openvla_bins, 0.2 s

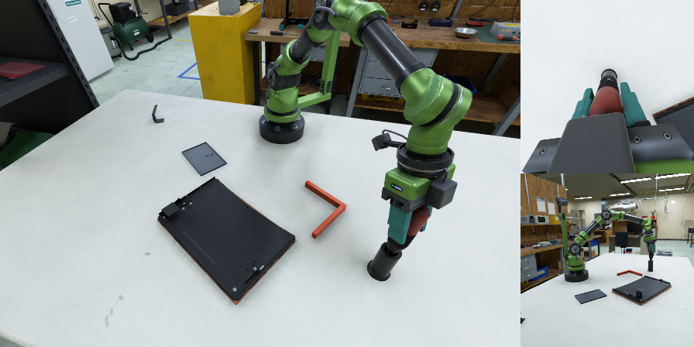R 257 95 438, 13 85 51, -88 34 -33, 41. Camera 542, -2 -73 -69

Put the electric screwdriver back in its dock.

128 133 133 128 128 128 83
